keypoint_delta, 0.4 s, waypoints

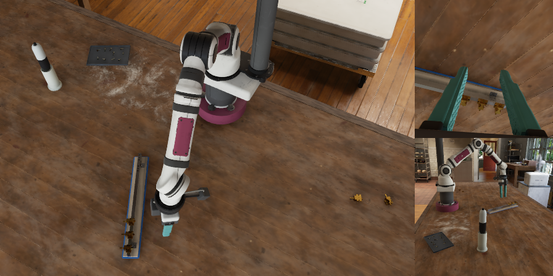R -119 1016 407, -16 99 4, 16 6 -98, 46. Camera 1848, -1 84 55, 100 1 0

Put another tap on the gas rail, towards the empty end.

R680511544432484468471491481
